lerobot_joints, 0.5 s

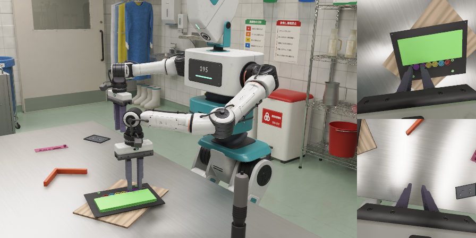R joints 72 59 -68 118 84 -100 57, 401 -260 898, 0 0 -100, 0 -100 0, 34. L joints 67 14 -70 66 64 -93 124, 548 87 790, 0 0 -100, 97 -24 0, 26. Torso joints 332. Base. Camera 1228 1176 1400, -60 -75 -27, -78 62 1
{"right_j1.pos": 72.0, "right_j2.pos": 58.5, "right_j3.pos": -68.4, "right_j4.pos": 117.5, "right_j5.pos": 84.3, "right_j6.pos": -99.7, "right_j7.pos": 56.6, "right_grip.pos": 26, "left_j1.pos": 66.8, "left_j2.pos": 13.6, "left_j3.pos": -70.1, "left_j4.pos": 65.9, "left_j5.pos": 63.8, "left_j6.pos": -92.9, "left_j7.pos": 124.1, "left_grip.pos": 20, "t1.pos": 332.1, "forward.pos": 0.0, "left.pos": 0.0, "turn_left.pos": 0.0}

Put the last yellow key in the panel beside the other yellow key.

{"right_j1.pos": 72.0, "right_j2.pos": 58.5, "right_j3.pos": -68.4, "right_j4.pos": 117.5, "right_j5.pos": 84.3, "right_j6.pos": -99.7, "right_j7.pos": 56.5, "right_grip.pos": 26, "left_j1.pos": 67.2, "left_j2.pos": 13.8, "left_j3.pos": -69.8, "left_j4.pos": 66.6, "left_j5.pos": 64.0, "left_j6.pos": -93.7, "left_j7.pos": 124.5, "left_grip.pos": 20, "t1.pos": 332.0, "forward.pos": 0.0, "left.pos": 0.0, "turn_left.pos": 0.0}
